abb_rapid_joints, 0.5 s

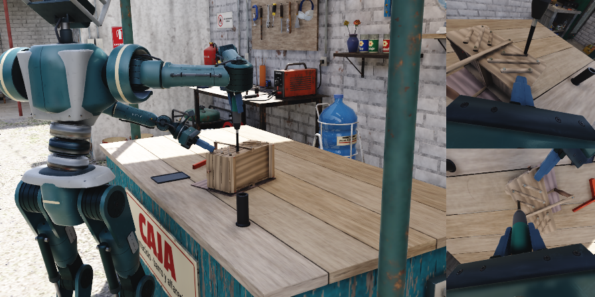R joints 75 77 -65 107 -99 96 -116, 433 -418 325, 14 -10 -99, 58 82 0, 32. L joints 65 -12 -101 61 -92 12 -19, 421 -312 169, 12 -88 -47, -99 -13 -1, 0. Torso joints 474. Base. Camera -1197 -972 599, 91 34 -24, 35 -94 -3
T_ROB_R: MoveAbsJ [75.3,76.5,-65.5,107.2,-99.4,96.5,-116.1], vmax, fine, tool0;
T_ROB_R: g_MoveTo 32.0;
T_ROB_L: MoveAbsJ [64.7,-12.0,-101.3,60.7,-92.2,12.1,-19.3], vmax, fine, tool0;
T_ROB_L: g_MoveTo 0.0;
Set_torso [473.9];
Set_base [0.0,0.0,0.0];

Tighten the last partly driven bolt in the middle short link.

T_ROB_R: MoveAbsJ [74.2,76.5,-66.0,106.9,-99.8,95.2,-116.2], vmax, fine, tool0;
T_ROB_R: g_MoveTo 0.0;
T_ROB_L: MoveAbsJ [64.5,-12.2,-101.1,60.3,-91.5,12.4,-20.2], vmax, fine, tool0;
Set_base [0.2,0.1,0.0];
